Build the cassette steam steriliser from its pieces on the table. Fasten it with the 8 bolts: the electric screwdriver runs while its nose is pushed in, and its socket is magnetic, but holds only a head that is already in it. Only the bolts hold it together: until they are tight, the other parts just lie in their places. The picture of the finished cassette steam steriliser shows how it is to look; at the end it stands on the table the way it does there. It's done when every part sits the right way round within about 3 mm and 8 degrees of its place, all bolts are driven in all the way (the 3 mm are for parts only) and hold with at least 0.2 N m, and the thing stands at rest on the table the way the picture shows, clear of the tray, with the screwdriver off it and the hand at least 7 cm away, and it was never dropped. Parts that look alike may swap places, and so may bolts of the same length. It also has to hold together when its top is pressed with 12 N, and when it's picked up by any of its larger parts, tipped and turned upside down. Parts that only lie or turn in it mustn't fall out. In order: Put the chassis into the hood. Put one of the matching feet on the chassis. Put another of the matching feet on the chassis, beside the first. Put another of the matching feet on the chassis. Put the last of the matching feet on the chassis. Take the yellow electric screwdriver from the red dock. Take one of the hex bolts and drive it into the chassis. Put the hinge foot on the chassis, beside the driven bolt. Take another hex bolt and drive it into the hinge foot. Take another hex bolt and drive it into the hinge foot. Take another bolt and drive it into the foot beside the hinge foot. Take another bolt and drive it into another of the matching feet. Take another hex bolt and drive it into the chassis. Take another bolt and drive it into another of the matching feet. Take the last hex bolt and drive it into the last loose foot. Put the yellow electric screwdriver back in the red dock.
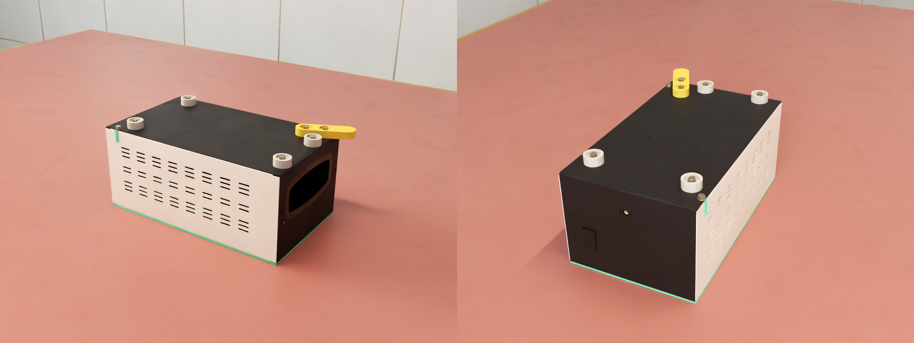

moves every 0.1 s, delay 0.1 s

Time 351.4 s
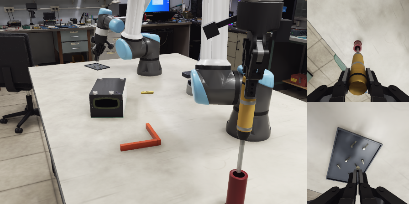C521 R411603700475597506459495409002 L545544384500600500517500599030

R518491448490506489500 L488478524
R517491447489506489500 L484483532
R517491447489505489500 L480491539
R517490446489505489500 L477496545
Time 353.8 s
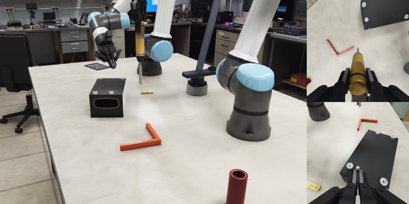C521 R456579563536559428411499455002 L487531500501600499519501598030

R511512475495502497500 L475499548
R508516482497501498500 L475499548
R505515487 L475499548
R503513491 L474499548
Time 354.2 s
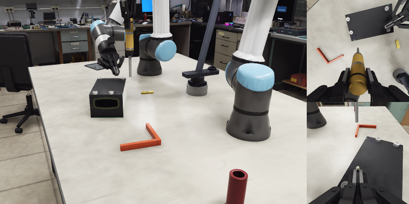C521 R460584553536554424410501457002 L476530520500600499519501598030

R502509495 L475500546501501500500
R501506498 L476501543
L480504537
R500501500 L484507530
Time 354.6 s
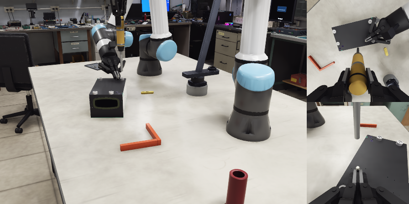C521 R461587551536554424409500457002 L467530537500600499520501598030

L490508519
L494508510501500501500
L496507505
L498505501
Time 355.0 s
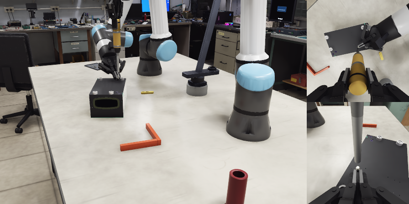C521 R461587551536554424409500458002 L462534547500600500520500598030

hold
hold
L500499500
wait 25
L500500500
L500501500
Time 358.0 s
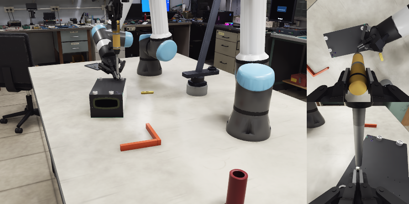C521 R461587551536554424409500458002 L462535547500600500520500598030

L501503500
L501504500
L500504501500501500500
L500503501500503500500
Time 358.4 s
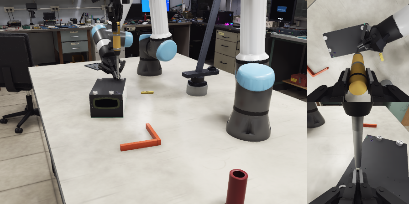C521 R461587551536554424409500458002 L462537547500600500520500598030

L500502500500509500500
L500501500500517500500
L500501500500522500500
L500500500500524500500
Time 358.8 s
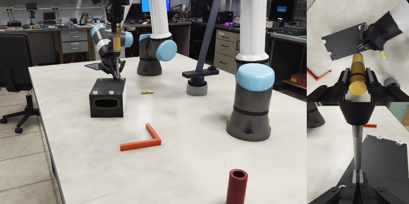C521 R461587551536554424409500458002 L462538547500600500533500594030

R500499500 L500500500500525500500
L500500500500525500500
L500500500500525500500
L500500500500525500500
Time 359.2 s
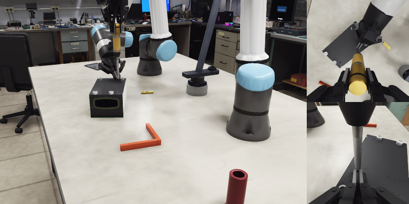C521 R461588551536554424409500458002 L462538547500600500565500576030

L500500500500524500500
L500500500500525500500
L500500500500525500500
L500500500500524500500
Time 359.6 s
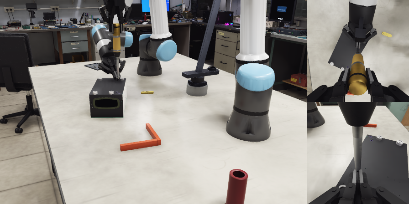C521 R461587551536554424409500458002 L462538547500600500589500546030

L500500500500521500500
L500500500500516500500
L500500500500509500500
hold
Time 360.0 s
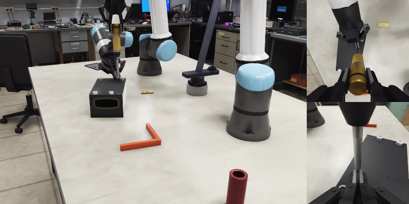C521 R461587551536554424409500458002 L462538547500600500599500516030

L500500500500499500500
L500500500500495500500
L500500500500494500500
hold
